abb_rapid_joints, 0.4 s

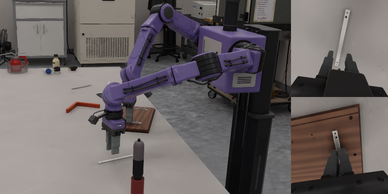R joints 123 -14 23 88 -9 -42 73, 492 -30 37, 0 0 -100, 37 93 0, 9. L joints 95 34 59 61 85 80 15, 627 298 50, 1 0 -100, -27 96 0, 31. Torso joints 712. Base. Camera 872 1626 667, -25 -92 -29, -97 25 4
T_ROB_R: MoveAbsJ [123.5,-13.8,23.1,88.5,-9.3,-42.3,73.0], vmax, fine, tool0;
T_ROB_R: g_MoveTo 9.1;
T_ROB_L: MoveAbsJ [95.1,34.5,59.3,61.1,85.1,80.2,14.9], vmax, fine, tool0;
T_ROB_L: g_MoveTo 31.5;
Set_torso [712.0];
Set_base [0.0,0.0,0.0];

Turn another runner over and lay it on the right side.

T_ROB_R: MoveAbsJ [122.3,-14.6,22.5,88.6,-9.9,-40.6,72.8], vmax, fine, tool0;
T_ROB_R: g_MoveTo 0.0;
T_ROB_L: MoveAbsJ [95.0,34.3,59.3,60.9,85.2,80.2,14.9], vmax, fine, tool0;
T_ROB_L: g_MoveTo 30.9;
